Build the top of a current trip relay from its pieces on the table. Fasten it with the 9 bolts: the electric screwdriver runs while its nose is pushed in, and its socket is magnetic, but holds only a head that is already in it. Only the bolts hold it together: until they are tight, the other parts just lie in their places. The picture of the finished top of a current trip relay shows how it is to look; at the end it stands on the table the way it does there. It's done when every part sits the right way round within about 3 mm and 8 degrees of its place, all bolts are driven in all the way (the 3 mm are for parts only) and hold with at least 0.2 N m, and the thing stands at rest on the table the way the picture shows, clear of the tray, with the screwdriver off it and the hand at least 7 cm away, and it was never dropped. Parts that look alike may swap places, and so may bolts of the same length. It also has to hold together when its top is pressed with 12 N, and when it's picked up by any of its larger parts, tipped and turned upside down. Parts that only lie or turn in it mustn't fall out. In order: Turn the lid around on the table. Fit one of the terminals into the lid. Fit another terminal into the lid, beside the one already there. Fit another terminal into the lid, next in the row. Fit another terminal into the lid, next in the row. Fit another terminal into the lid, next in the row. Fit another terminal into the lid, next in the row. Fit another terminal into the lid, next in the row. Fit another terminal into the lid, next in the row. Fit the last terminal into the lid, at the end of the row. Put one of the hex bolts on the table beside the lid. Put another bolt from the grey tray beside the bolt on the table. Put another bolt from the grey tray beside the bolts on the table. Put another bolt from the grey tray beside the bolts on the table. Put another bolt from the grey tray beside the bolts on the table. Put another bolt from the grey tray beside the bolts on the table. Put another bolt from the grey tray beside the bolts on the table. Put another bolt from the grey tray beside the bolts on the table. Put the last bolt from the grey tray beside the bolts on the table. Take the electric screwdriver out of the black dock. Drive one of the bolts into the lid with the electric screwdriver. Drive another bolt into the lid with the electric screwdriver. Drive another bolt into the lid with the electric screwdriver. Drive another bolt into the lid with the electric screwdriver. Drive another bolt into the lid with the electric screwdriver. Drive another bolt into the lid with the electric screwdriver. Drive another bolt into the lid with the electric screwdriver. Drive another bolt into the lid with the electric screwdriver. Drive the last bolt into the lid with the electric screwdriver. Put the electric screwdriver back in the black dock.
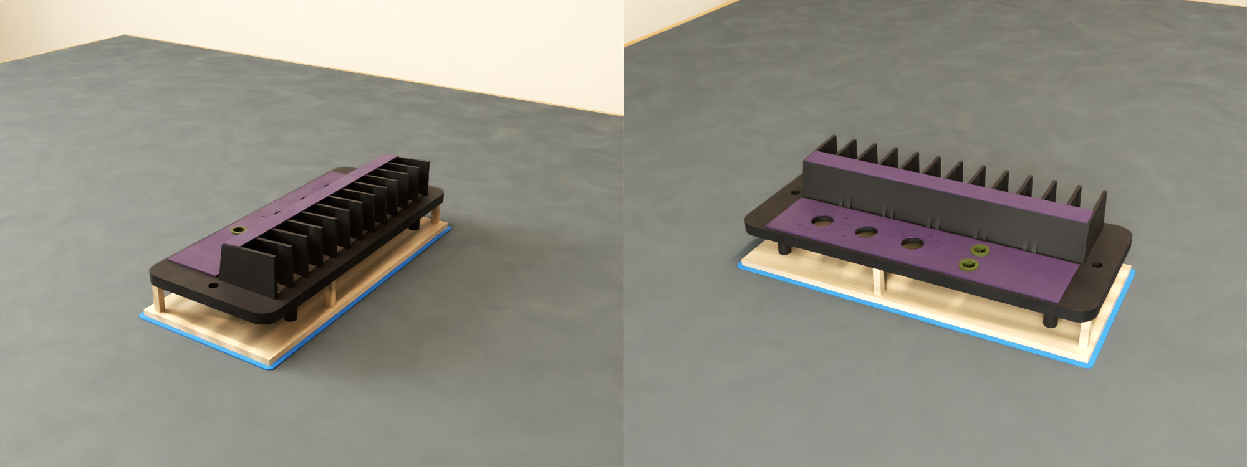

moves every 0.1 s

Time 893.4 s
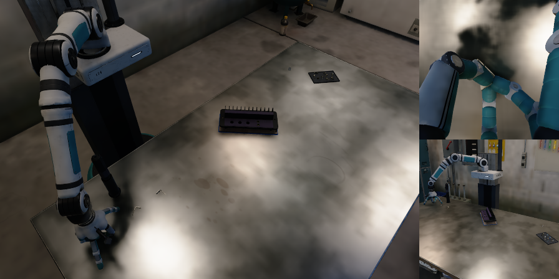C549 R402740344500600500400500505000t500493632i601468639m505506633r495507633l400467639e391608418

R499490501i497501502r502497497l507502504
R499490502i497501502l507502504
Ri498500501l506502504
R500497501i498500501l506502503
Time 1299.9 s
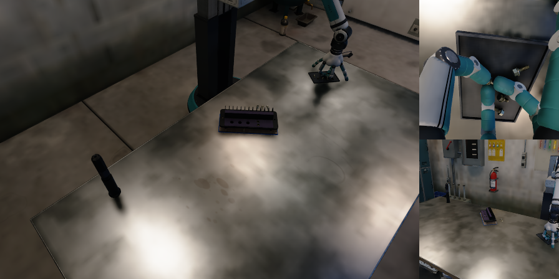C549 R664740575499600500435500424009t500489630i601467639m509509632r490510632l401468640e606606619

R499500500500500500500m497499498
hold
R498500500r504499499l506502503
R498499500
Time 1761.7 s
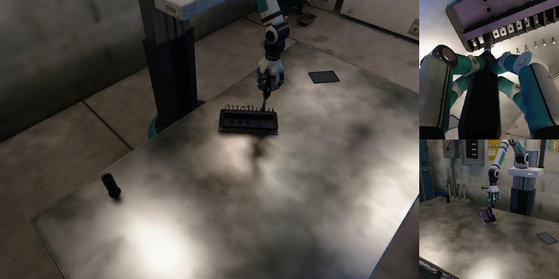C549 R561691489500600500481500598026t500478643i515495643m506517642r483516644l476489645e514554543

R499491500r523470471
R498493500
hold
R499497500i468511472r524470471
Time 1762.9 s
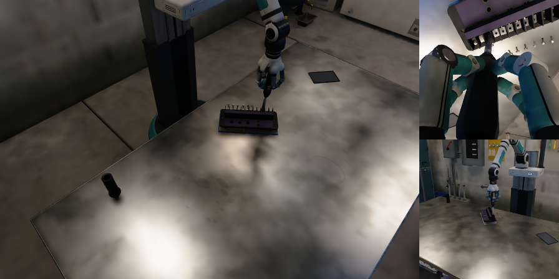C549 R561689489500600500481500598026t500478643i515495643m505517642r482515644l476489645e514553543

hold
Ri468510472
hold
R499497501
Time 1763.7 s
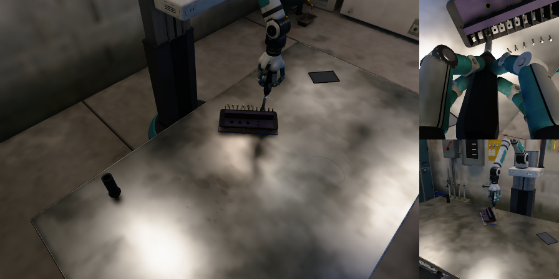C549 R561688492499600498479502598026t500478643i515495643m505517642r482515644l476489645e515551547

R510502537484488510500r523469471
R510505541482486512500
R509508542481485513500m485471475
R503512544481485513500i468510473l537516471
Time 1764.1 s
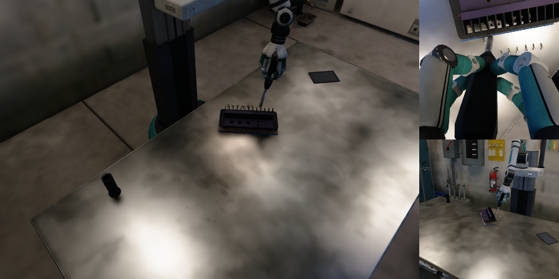C549 R565690509486594470458522588026t500478643i515495643m504517642r482515644l476488645e524549560

R498516547481485512500
R494521552480484513500
R491528558478482514500m486471475
R488534559476481515500
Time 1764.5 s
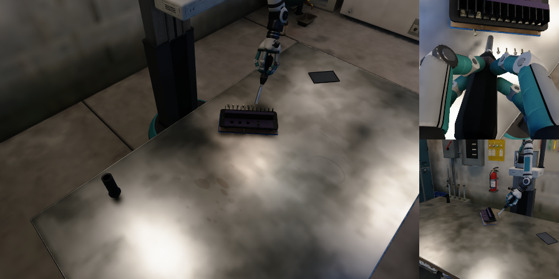C549 R563699530480577439433535566026t500478643i515495643m504517642r482515644l476488645e538557578

R484537556476482515500
R480537552477482514500t500524484
R477536549478482514500i468509473
R477534541480484513500l537517471
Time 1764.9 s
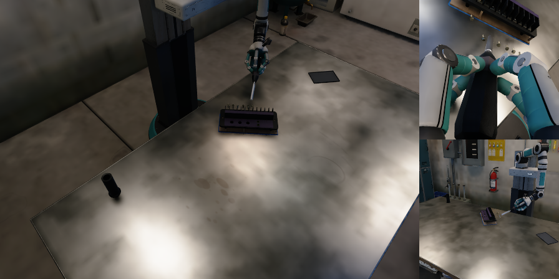C549 R557713549486551415414537536026t500478643i515495643m504517642r482515644l476488645e553584605

R479533530483487511500
R484528516489492507500
R490521503495496504500
R495511497498498502500
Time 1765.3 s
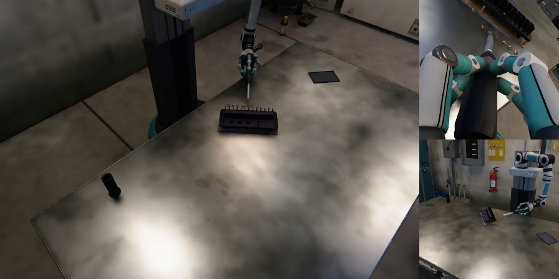C549 R550726559496529404405530513026t500478643i514495643m504517642r482515644l475488645e553606620

R497505496r523469471
Ri469509474m487471476
R499499499501500499500
R499498500
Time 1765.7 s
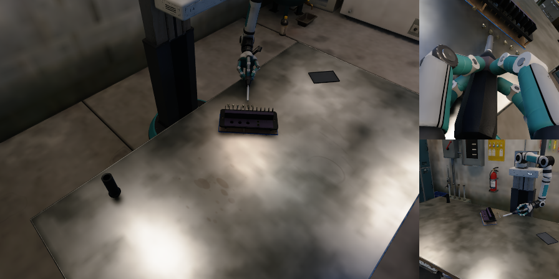C549 R549728558497529404405529512026t500478643i514495643m504517642r482515644l476488645e553608619

hold
hold
Rl537518470
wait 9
Rt500524483
hold
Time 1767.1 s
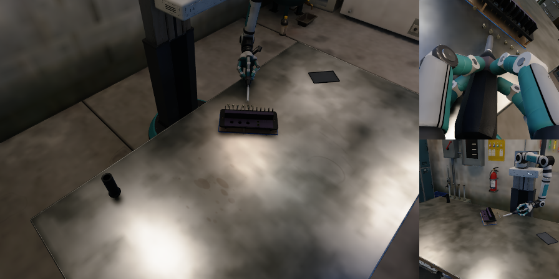C549 R549728558497529404405529512026t500478643i514495643m504517642r482515644l475488645e553608619

Ri469508475
Rt500524484m488471476l537518470
hold
hold
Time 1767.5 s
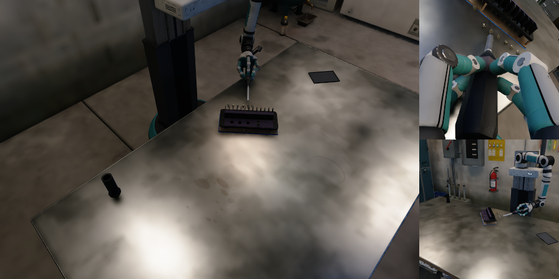C549 R549728558497529404405529512026t500478643i514495643m504517642r482515644l475489645e553608619

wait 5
Rr522468470l537518469
Ri469509475
hold
Rl537518470
hold
hold
Rl537518469
hold
Rm487471477
R499498499
R496497495501498499500l537518470
R494496490503497499500l537518469
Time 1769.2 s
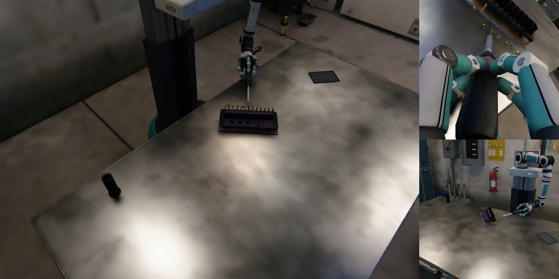C549 R549727557498529404405530511026t500478643i514495643m504517642r482515644l475489645e553607618

R492495487504496499500
R493495486503497499500
R496496487502498499500i470509476
R498497488
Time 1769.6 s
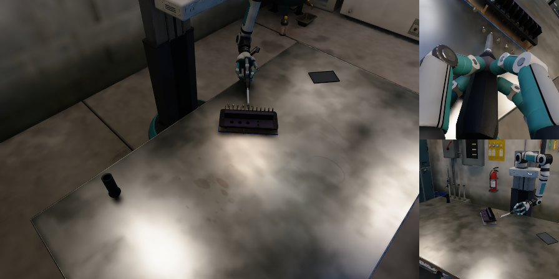C549 R547726552502534406405530509026t500478643i515495643m504517642r482515644l475489645e555604612

R498498489
R497498489r521468470
R497499488
R498499488
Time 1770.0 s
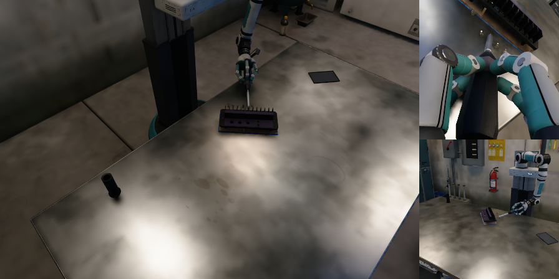C549 R547726547502534406405530509026t500478643i515495643m504517642r482515644l475489645e555604607

R498499488
R498498488
R498498489
R498498489
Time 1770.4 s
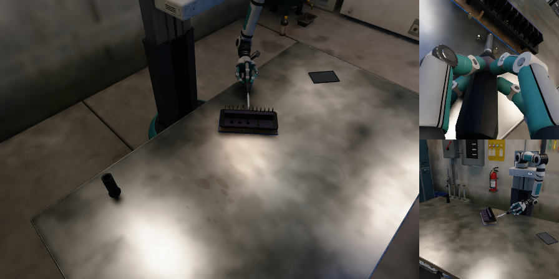C549 R547726542502534406405530509026t500478643i515495643m504517642r482515644l475489645e556604601

R498499490
R498499492
R499499495m488471477
R499498498
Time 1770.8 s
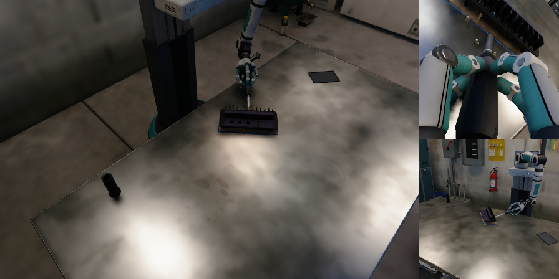C549 R546726538502534406405530509026t500478643i514495643m504517642r482515644l475489645e556604597

R499495501501500500500l537518470
R499491502505500500500l537518469
R499483502511500499500i470508477
R499477501516500499500
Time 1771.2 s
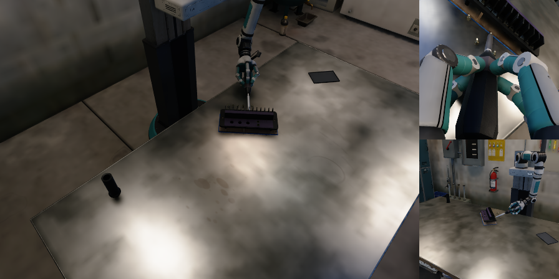C549 R547723539503542409405529511026t500478643i515495643m504517642r482515644l475489645e555596596

R498477500516500499500
R498482500513500499500
R498489500507500500500
Rr521467470
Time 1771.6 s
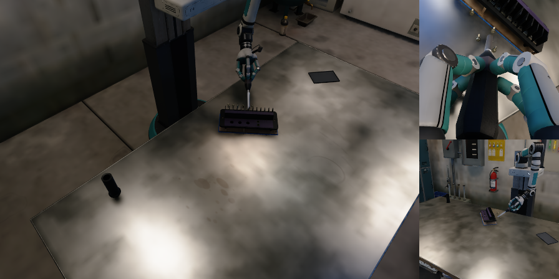C549 R546717539503557418405528516026t500478643i515495643m505517642r482515644l475489645e551579590

hold
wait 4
Ri470509477
hold
hold
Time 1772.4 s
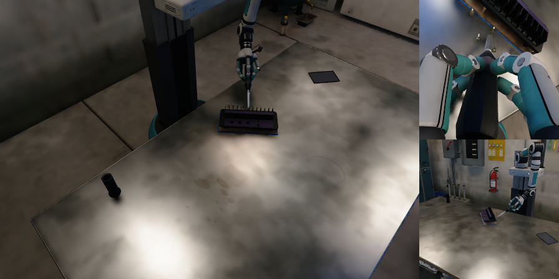C549 R546717539503558418405527516026t500478643i515495643m505517642r482515644l475489645e551579590

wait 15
Ri471509477m488472477
hold
hold
hold
hold
hold
hold
hold
hold
Rr520467469
Rl538518468
hold
Rl537518469
hold
hold
Ri471508478
R499499499
R500498497501501500500
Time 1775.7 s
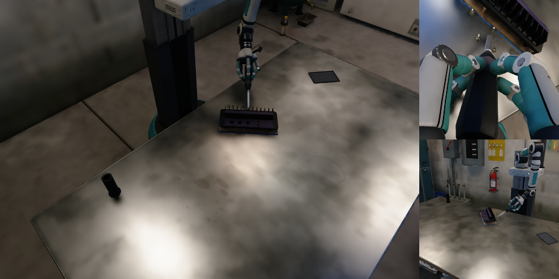C549 R546717539503558418405527516026t500478643i515495643m504517642r481515644l475489645e551579590

R500497494
R500496491
R499496490501501500500
R499497491
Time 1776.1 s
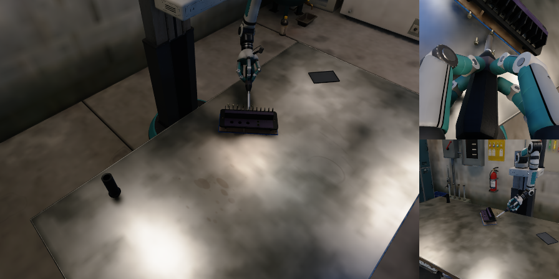C549 R547716536501559419405526518026t500478643i515495643m504517642r481515644l475489645e550577586

R499498493
R499499495
R499499497
hold
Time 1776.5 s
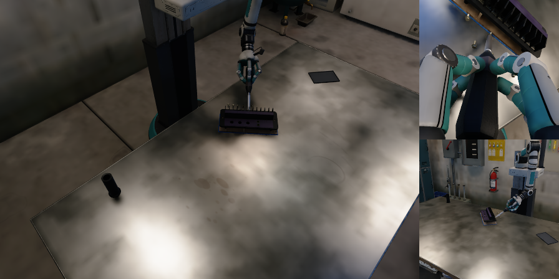C549 R547716533501559419405526518026t500478643i515495643m504517642r481515644l475489645e550577583

hold
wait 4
R498498499
hold
R499499498
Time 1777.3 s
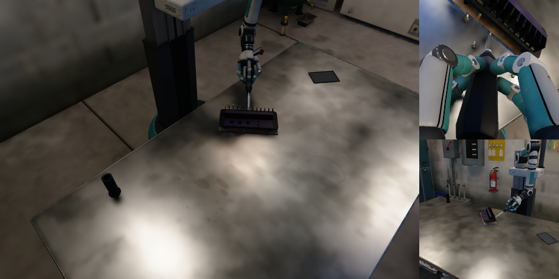C549 R547716533501559419405526518026t500478643i515495643m504517642r481515644l475489645e550577583

hold
R499500499
R498500498
Rm489472478
R499499499
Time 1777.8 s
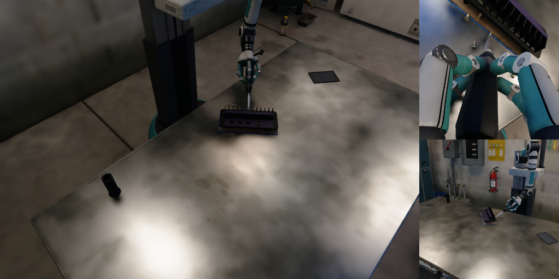C549 R547716533501559419405526518026t500478643i515495643m504517642r481515644l475489645e550578582

R499499499
hold
hold
hold
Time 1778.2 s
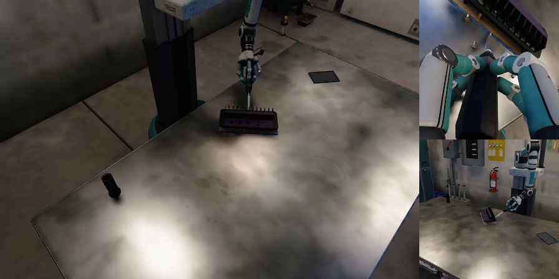C549 R547716533501559419405526518026t500478643i515495643m504517642r481515644l475489645e550577582

hold
hold
hold
hold
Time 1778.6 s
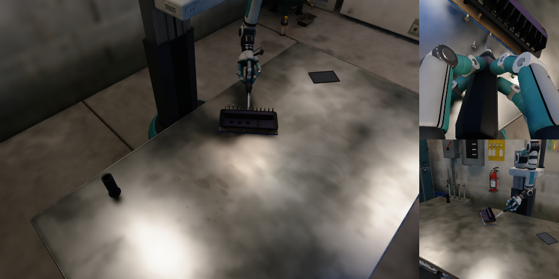C549 R547716533501559419405526518026t500478643i515495643m504517642r481515644l475489645e550577582

hold
hold
hold
hold
